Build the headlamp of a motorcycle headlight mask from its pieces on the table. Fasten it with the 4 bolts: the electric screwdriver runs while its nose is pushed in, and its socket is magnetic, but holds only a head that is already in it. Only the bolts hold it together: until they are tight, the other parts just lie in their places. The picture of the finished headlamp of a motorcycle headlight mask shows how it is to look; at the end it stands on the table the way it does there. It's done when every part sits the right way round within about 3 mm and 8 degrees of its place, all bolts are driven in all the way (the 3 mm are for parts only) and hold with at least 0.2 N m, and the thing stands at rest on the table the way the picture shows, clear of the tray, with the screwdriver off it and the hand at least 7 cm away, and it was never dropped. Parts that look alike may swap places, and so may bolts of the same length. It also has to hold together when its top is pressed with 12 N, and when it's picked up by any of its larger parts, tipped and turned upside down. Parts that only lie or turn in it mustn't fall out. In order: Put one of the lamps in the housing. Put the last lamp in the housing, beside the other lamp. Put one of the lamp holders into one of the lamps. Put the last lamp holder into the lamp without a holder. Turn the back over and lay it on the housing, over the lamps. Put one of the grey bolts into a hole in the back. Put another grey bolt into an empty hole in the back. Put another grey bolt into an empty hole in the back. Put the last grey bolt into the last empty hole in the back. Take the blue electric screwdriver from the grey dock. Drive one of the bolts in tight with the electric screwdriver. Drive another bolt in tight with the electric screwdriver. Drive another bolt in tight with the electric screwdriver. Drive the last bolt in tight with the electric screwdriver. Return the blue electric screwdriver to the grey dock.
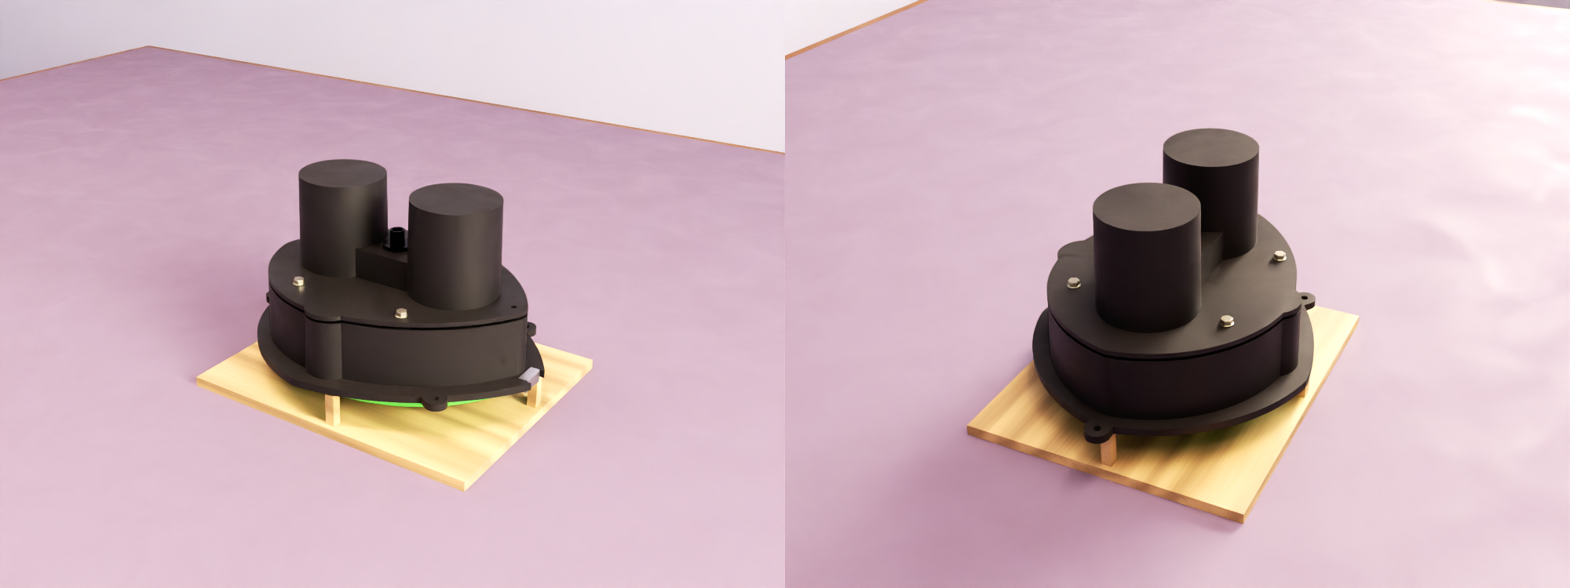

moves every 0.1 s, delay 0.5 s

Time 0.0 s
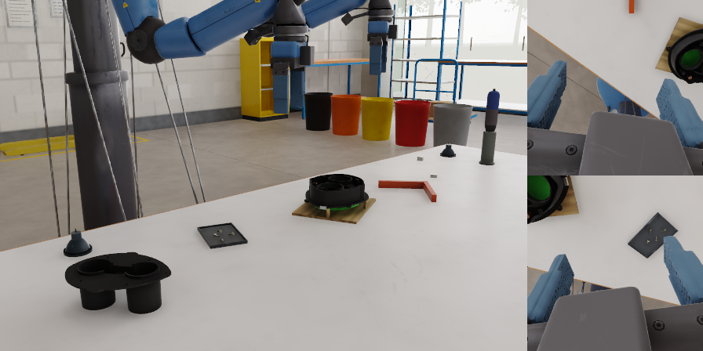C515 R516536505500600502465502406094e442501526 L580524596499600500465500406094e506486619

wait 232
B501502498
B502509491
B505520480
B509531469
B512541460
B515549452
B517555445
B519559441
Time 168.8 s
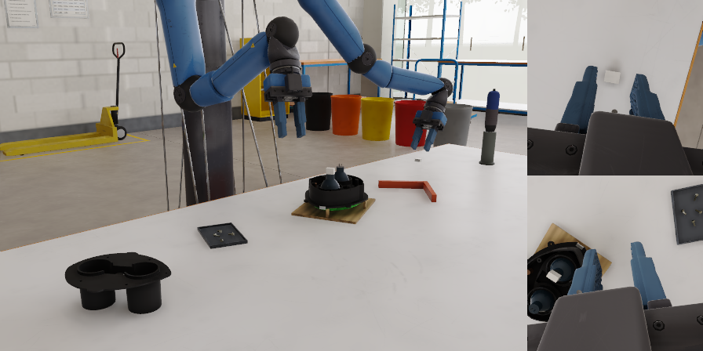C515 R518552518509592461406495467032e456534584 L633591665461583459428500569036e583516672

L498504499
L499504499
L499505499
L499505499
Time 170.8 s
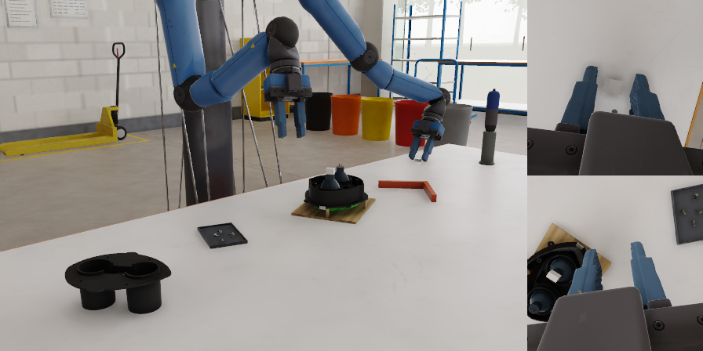C515 R518552518509592461406495467032e456534584 L631599663461582459427500568036e585514672

hold
hold
hold
hold
hold
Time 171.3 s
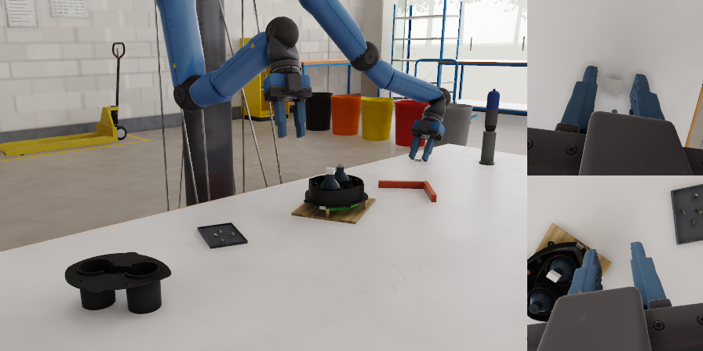C515 R518552518509592461406495467032e456534584 L632599663461582459427500568036e585514672

hold
hold
hold
hold
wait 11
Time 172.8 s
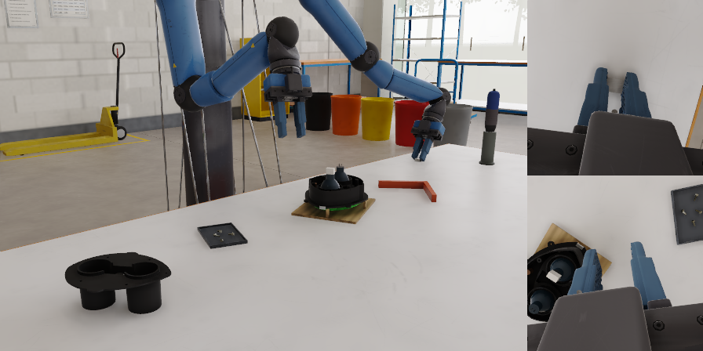C515 R518552518509592461406495467032e456534584 L632599663461582459427500568017e585514672

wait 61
L500498500
L500493500
L499485499500499499500
L496475495501499498500
L493472489502499497500
L489480483503496493500
L486490479504492489500
L480495472505486492500
L474497465505479498500
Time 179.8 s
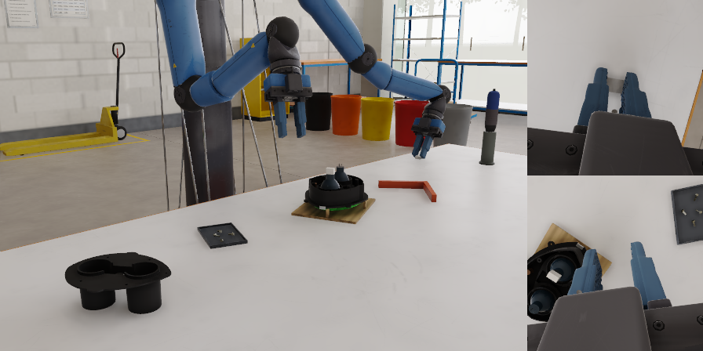C515 R518552518508592461406495467032e456534584 L632596663462583459427500568017e582517671

L472499460503473503500
L472499458501468507500
L473499461500467510500
L474500464499467512500
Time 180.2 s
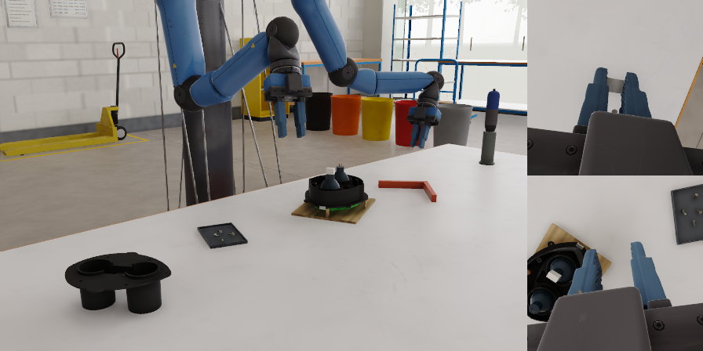C515 R518552518508592461406495467032e456534584 L628587656474589462422505563017e564527666

L475500466498467514500
L476499468498467516500
L478498470498468517500
L479498470497469517500
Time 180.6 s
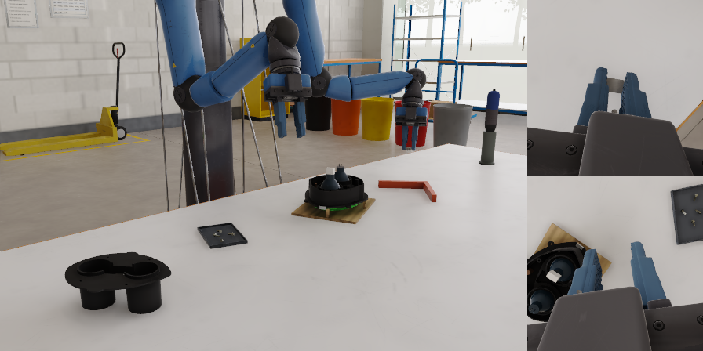C515 R518552518508592461406495467032e456534584 L616586640488591460404499528017e543533660

L480498471497469518500
L480498472497470520500
L480496473497471520500
L480494473497471521500
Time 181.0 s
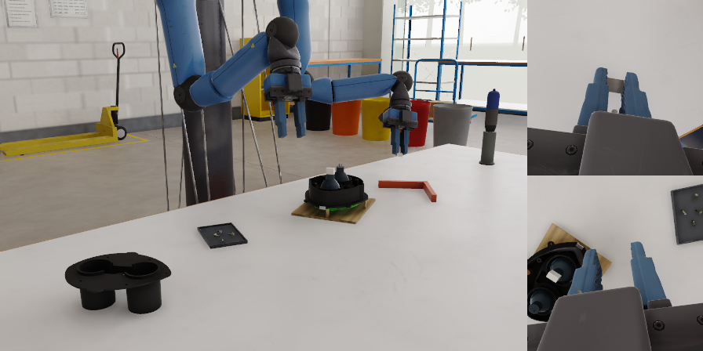C515 R518552518509592461406495467032e456534584 L605586625491588454405479479017e530535660

L479494473497472522500
L480493472497472523500
L479493472497473524500
L478493472498474525500
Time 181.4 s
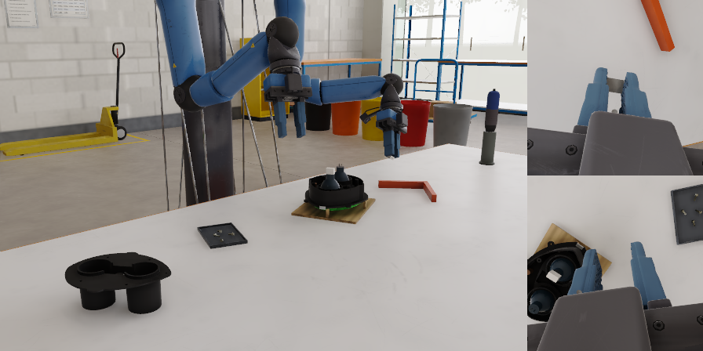C515 R518552518509592461406495467032e456534584 L596585612491584446433455441017e523534661

L478492471498475526500
L478490470498476527500
L478489468499477528500
L477489468500479529500
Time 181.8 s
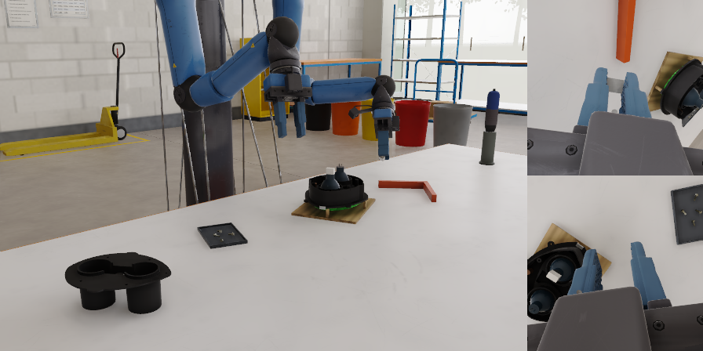C515 R518552518509592461406495467032e456534584 L586583599490578439482438424017e518534664

L474488466500480529500
L471487464501481530500
L469488463502484529500
L468489461502488527500
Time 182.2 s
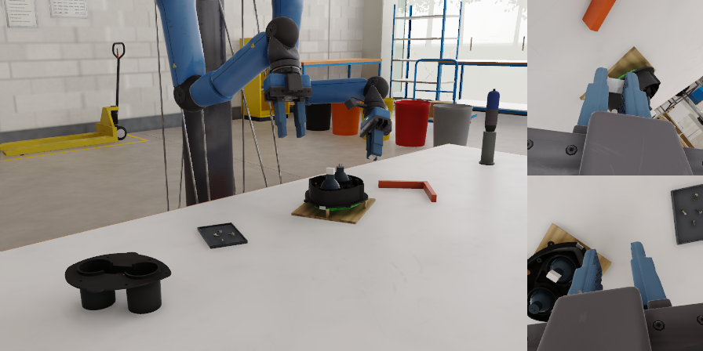C515 R518552518509592461406495467032e456534584 L577579586485572432536440429017e517534667

L472490464502492522500
L477491469502496516500
L484497478501499509500
L490504486
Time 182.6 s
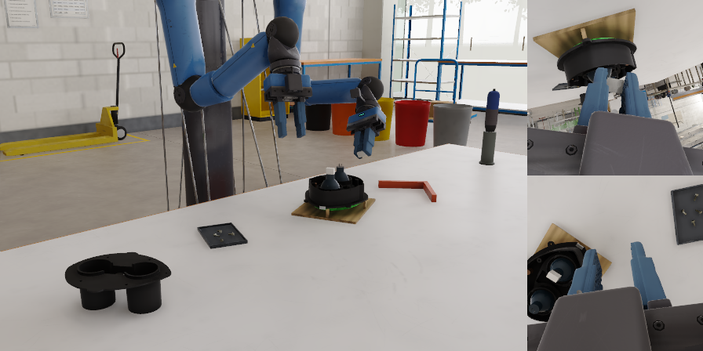C515 R518552518509592461406495467032e456534584 L565574571477564427578467447017e520534668

L495506494500500501500
L498504498
L499503500
L500501500
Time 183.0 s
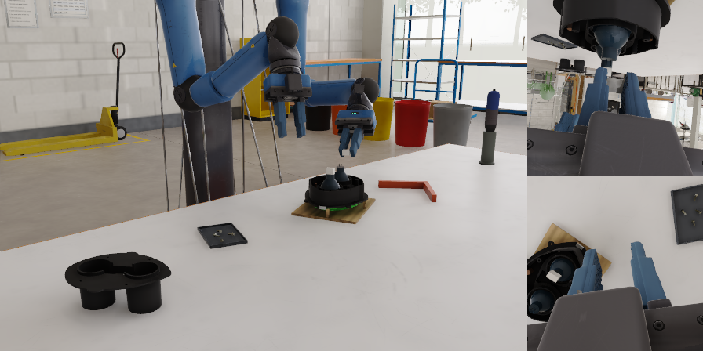C515 R518552518509592461406495467032e456534584 L553570555467557425590497457017e526535664

hold
hold
hold
hold
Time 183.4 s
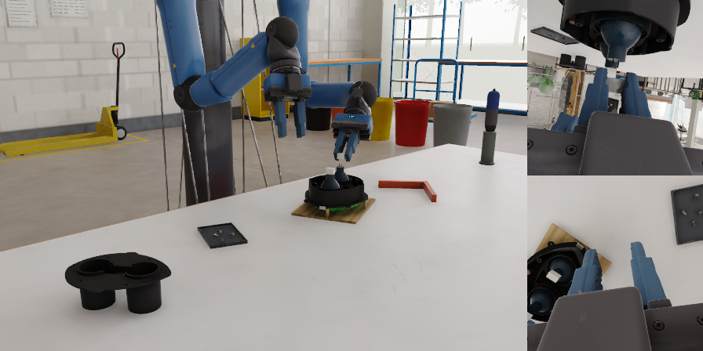C515 R518552518509592461406495467032e456534584 L550571551465556425591500457017e527535662

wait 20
L500501500
L500502500
L500503500
L499503500500499500500
L499503500
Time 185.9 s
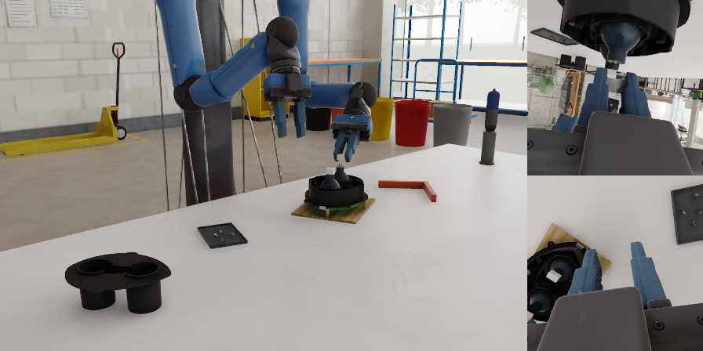C515 R518552518509592461406495467032e456534584 L550572551465557425590500457017e527535662

hold
hold
hold
hold
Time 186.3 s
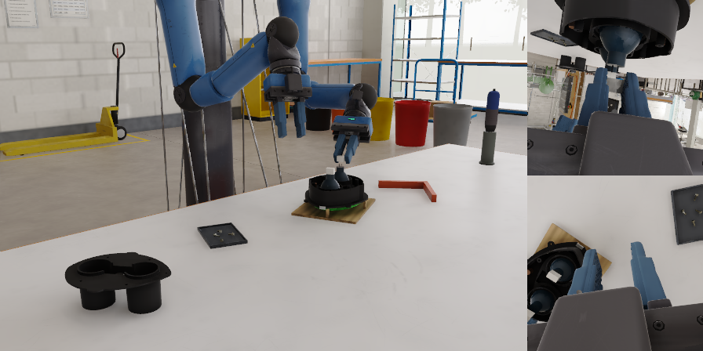C515 R518552518509592461406495467032e456534584 L550573551465556425591500458017e527535662

hold
L500500500
L500501500501500499500
hold
L500500500500500500500
L500501500
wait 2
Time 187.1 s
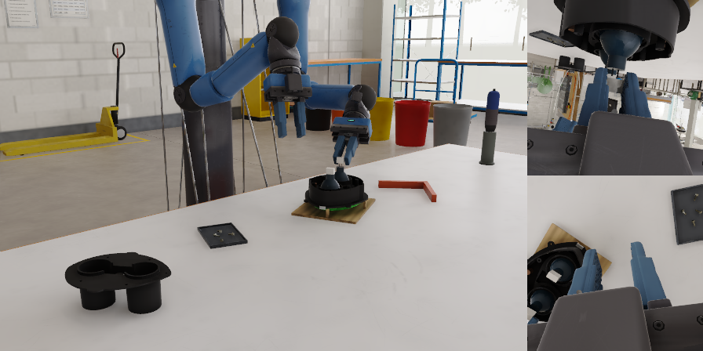C515 R518552518509592461406495467032e456534584 L549574551466557425591500458017e527535662

L499500501
hold
L499501500
L500501499
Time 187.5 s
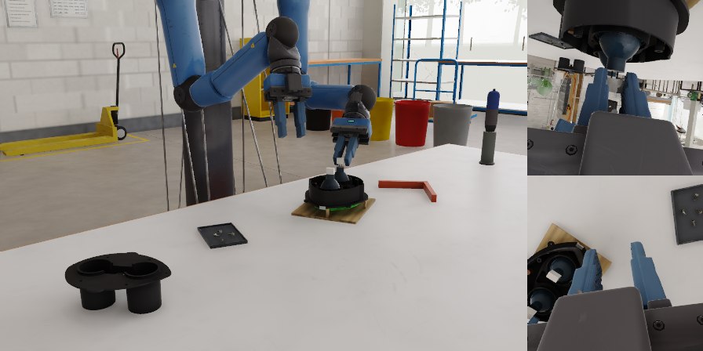C515 R518552518509592461406495467032e456534584 L549574551466557425591500458017e527535662

L501500499
hold
L501500500
L501501501
hold
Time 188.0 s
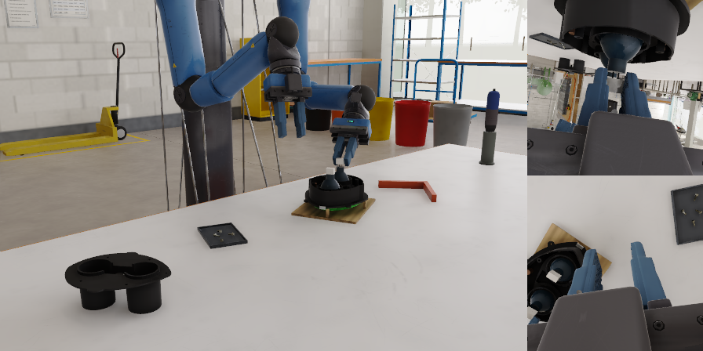C515 R518552518509592461406495467032e456534584 L549574551466557425591500458017e527535662

L499500501
L498500501
L499501500
hold
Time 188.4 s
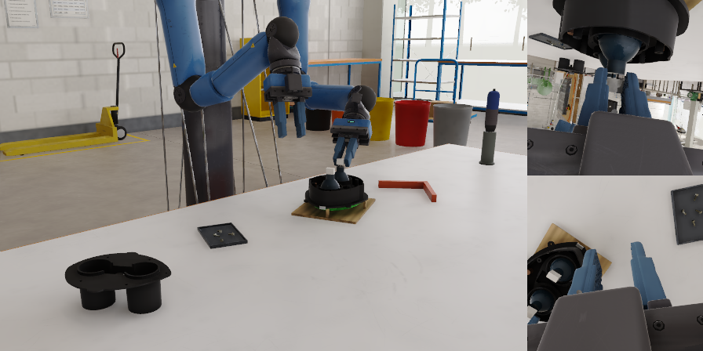C515 R518552518509592461406495467032e456534584 L549575551466557425591500458017e527535662

hold
L501499499
hold
L500500500
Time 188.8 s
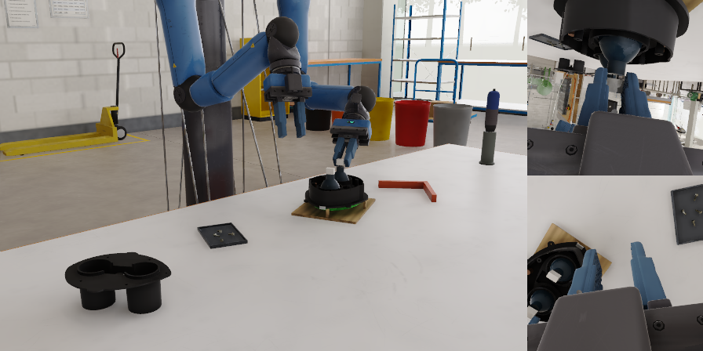C515 R518552518509592461406495467032e456534584 L549575552466557425591500458017e527535662

hold
hold
L500501500
L500502500
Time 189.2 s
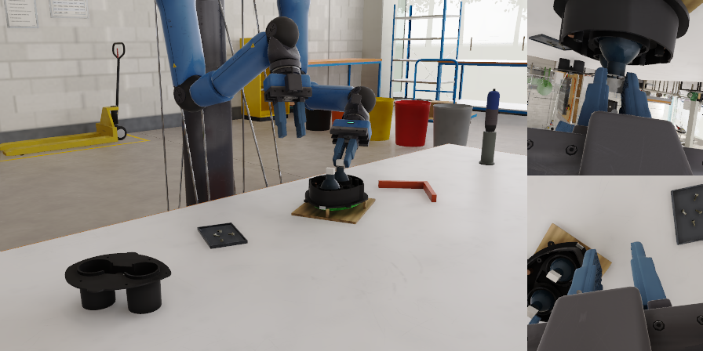C515 R518552518509592461406495467032e456534584 L549575551466557425591500458017e527535662

L500502500
hold
L500501500
hold
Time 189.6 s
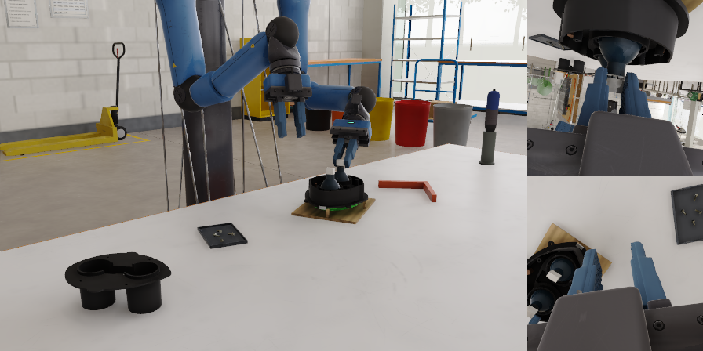C515 R518552518509592461406495467032e456534584 L549575551466557425591500458017e527535662

hold
hold
hold
hold
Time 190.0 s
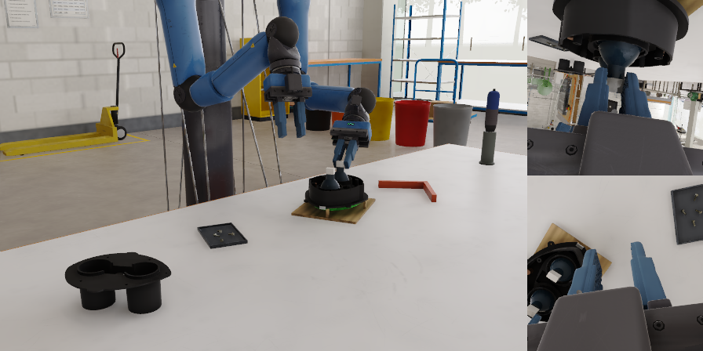C515 R518552518509592461406495467032e456534584 L549576551466557425591500458017e527535662

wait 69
L500500500500500500515
L500500500500500500511
hold
hold
hold
hold
L500498500
L500495501
L502490503
L506482505
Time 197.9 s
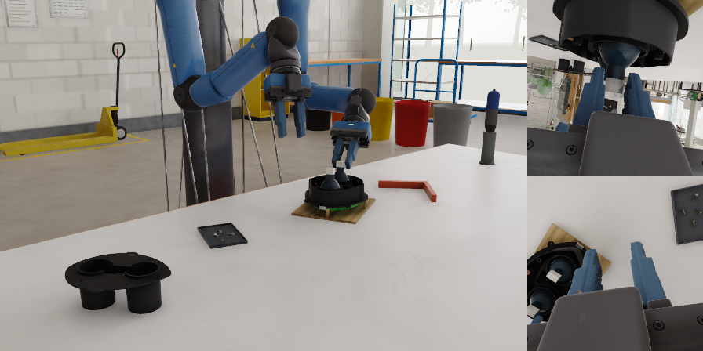C515 R518552518509592461406495467032e456534584 L549576551466557425591500458028e527535662

L510476509
L516473515
L519473518
L519476517
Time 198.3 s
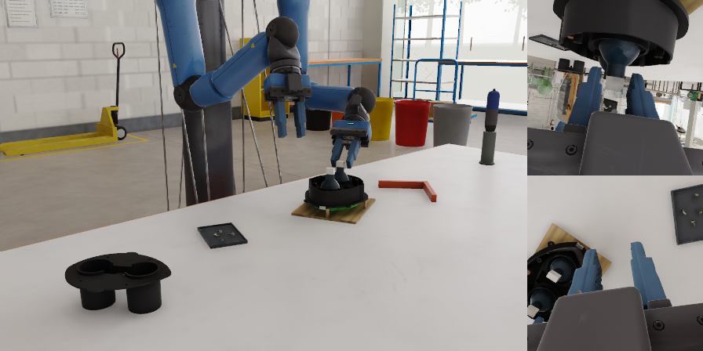C515 R518552518509592461406495467032e456534584 L549575552466557425591500458028e527535662

L516482514
L511488509
L507493504
hold
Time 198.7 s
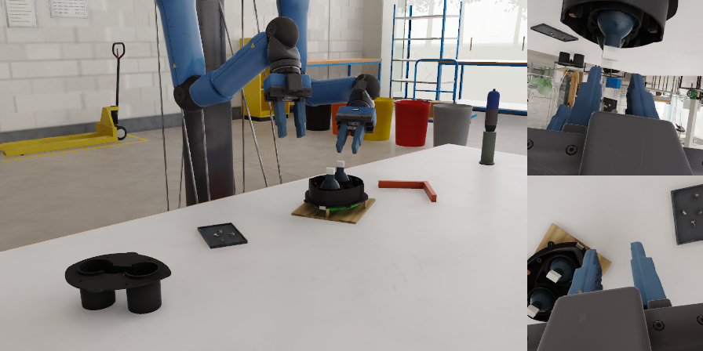C515 R518552518509592461406495467032e456534584 L554566556466557425591499458028e526535663

hold
hold
L500499501
hold
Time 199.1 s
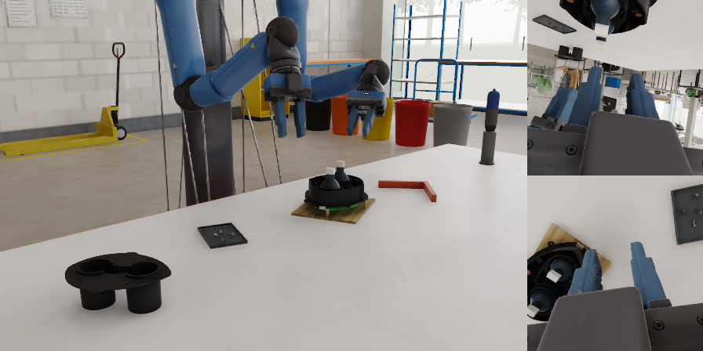C515 R518552518509592461406495467032e456534584 L561557562466557425591500458028e526535662

L500500500
B500497500
B500489500
B500479500
B500469500
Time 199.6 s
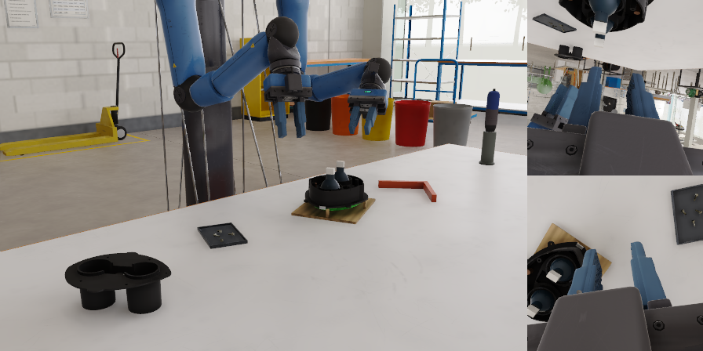C515 R518552518509592461406495467032e456534584 L562557562466557425591500458028e526535662

B500461500
B500454499
B499449499
B499446500
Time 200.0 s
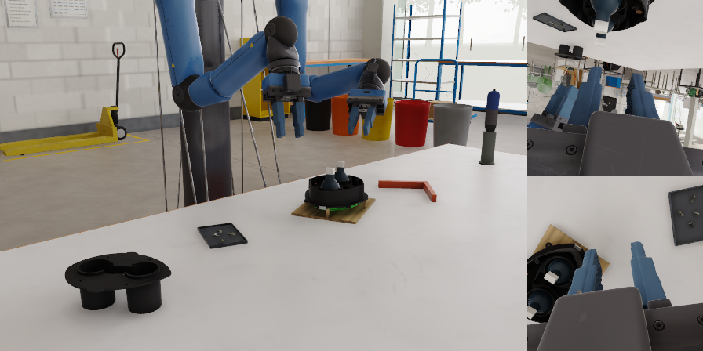C515 R516552516508592461406494467032e454534582 L560557561466557425591500458028e525535661

B500444500
B500445500
B500447500
B500451499
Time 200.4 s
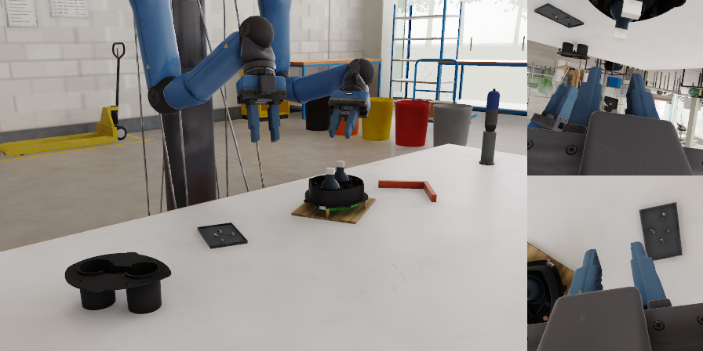C515 R501552504508592461406495468032e441534572 L545557549466557425591500458028e512535650

B500456499
B499463500
B499471500
B500481500
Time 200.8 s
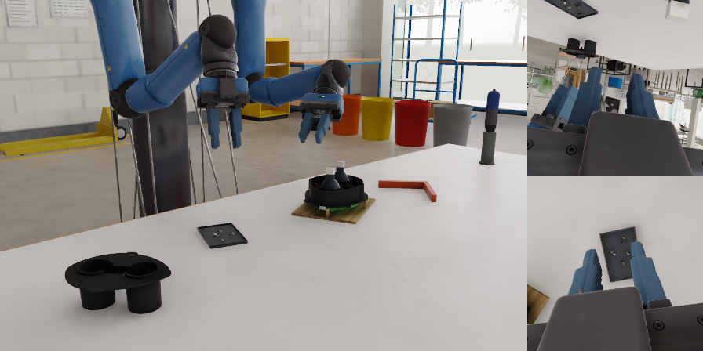C515 R482552488509592461406495467032e422534556 L526557533466557425591500458028e493535635

B500491500
hold
hold
hold
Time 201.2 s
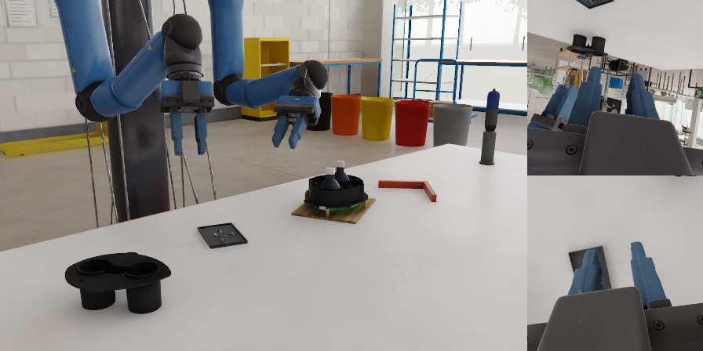C515 R467552476509592461406495468032e407534544 L511557521466557426591500458028e478535622

hold
hold
hold
hold
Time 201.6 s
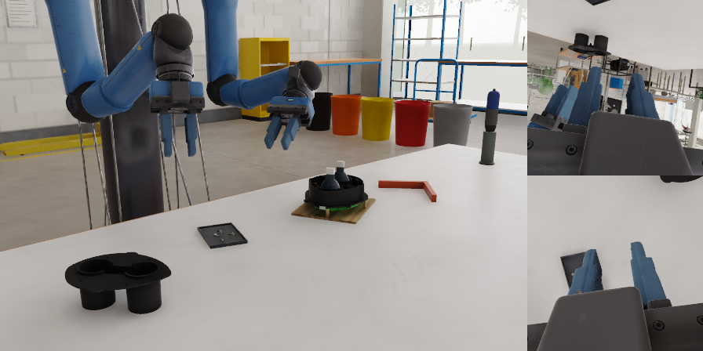C515 R465552474509592461406495468032e403534541 L509557519466557425591500458028e474535619

hold
hold
hold
hold
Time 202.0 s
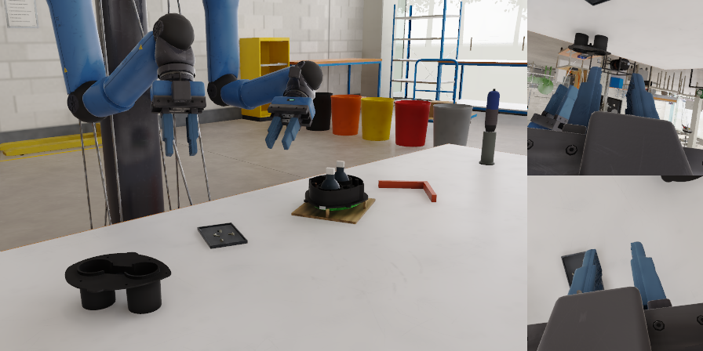C515 R465552475508592461406495468032e403534541 L509557519466557425591500458028e474535619

hold
hold
hold
hold
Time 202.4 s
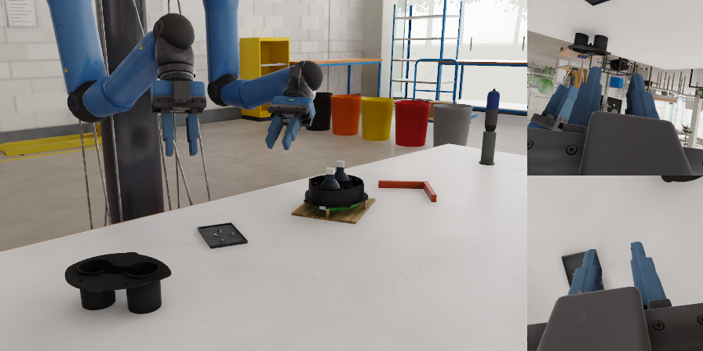C515 R465552475508592461406495468032e403534541 L509557519466557425591500458028e474535619

hold
hold
hold
hold
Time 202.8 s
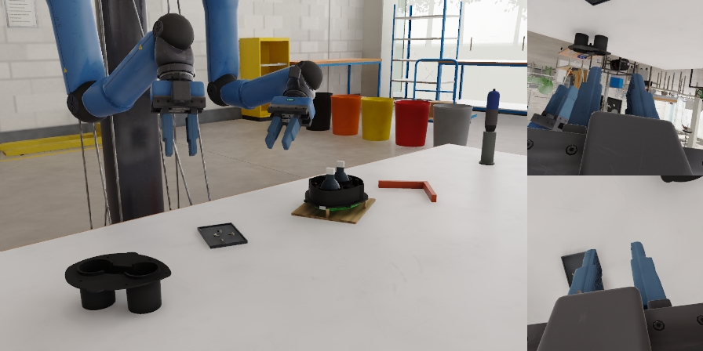C515 R465552475508592461406495468032e403534541 L509557519466557425591500458028e474535619

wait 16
R499500499500500500509
R496502495501501500500
R491504489502502500500
R484506479504504500500
R478508472506507499500
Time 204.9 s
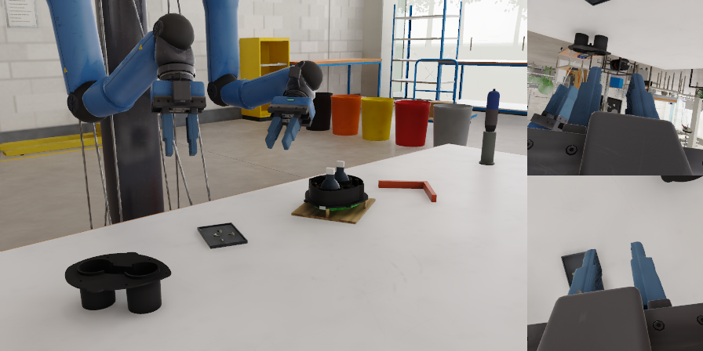C515 R465552475508592461406495468032e403534541 L509557519466557425591500458028e474535619

R473511468508510499500
R470512466511513500500
R470512466512514500500
R470512466512515499500
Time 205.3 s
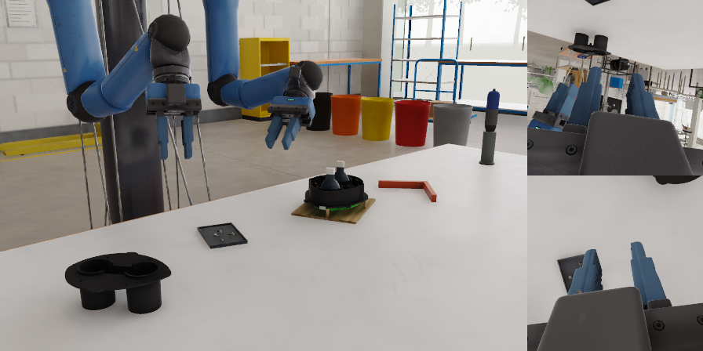C515 R462553471508593463405496470036e403534540 L509557519466557425591500458028e474535619

R470512465512515499500
R470513465512514499500
R471514466510512500500
R474514468508509500500
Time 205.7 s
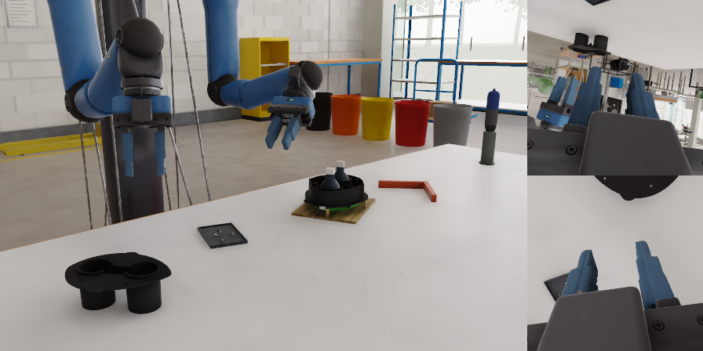C515 R450558457503597476401500485041e405533533 L509557519466557425591500458028e474535619

R479514473505506500500
R485514480502503500500
R492513489
R497511496
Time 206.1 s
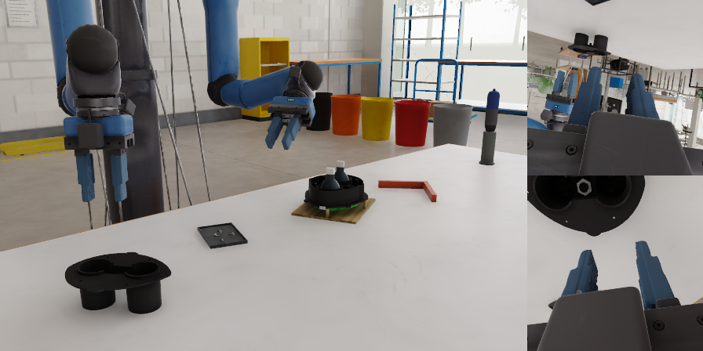C515 R437564441502600494400502508041e407528518 L509557519466557425591500458028e474535619

R500506499
hold
hold
hold
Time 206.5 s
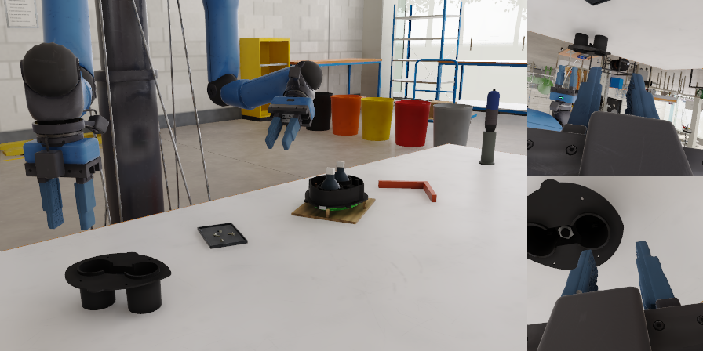C515 R429571430502600501401501516041e406524506 L509557519466557425591500458028e474535619

hold
hold
hold
hold
hold
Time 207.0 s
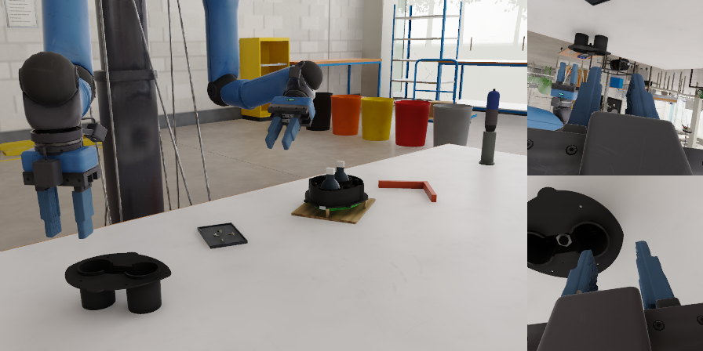C515 R428573430502600501401501515041e406523506 L509557519466557425591500458028e474535619

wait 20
R500502501
R500507501
R501514500500501500500
R502522500499501501500
R502526501499501501500
R501526501
R500523500
R500521500
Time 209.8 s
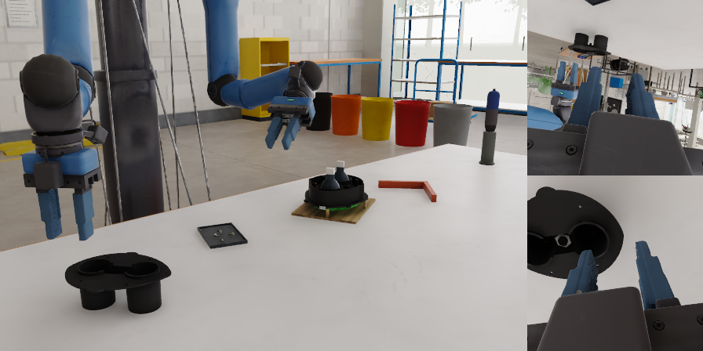C515 R428574430502600501401501515041e406524506 L509557519466557425591500458028e474535619

R500517500
R500510500
R500505500
hold
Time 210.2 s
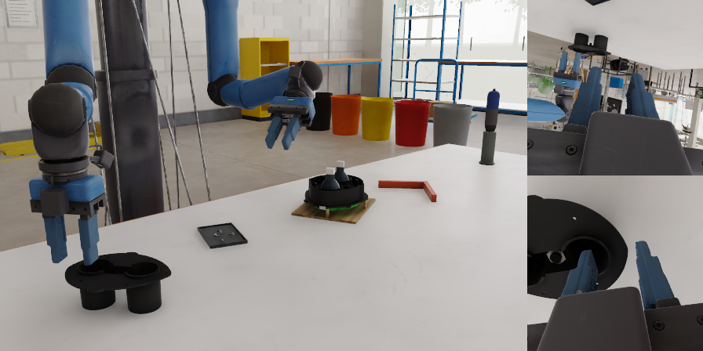C515 R429585430501600500401500517041e406524507 L509557519466557425591500458028e474535619

hold
R500499500500500500460
hold
R500500500
